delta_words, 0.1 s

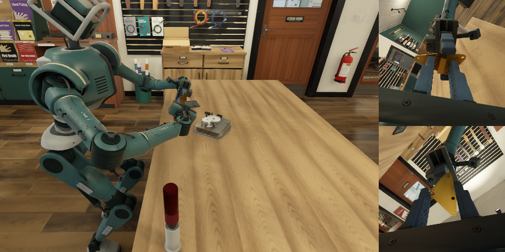R -26 404 909, -2 -1 100, -87 -50 -2, 37. L -26 393 936, 2 2 -100, -34 94 1, 22. Base. Camera 605, 1 50 87, 100 -1 0

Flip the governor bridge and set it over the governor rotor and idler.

R right 0 close 37 L right 0 close 21 B500500500
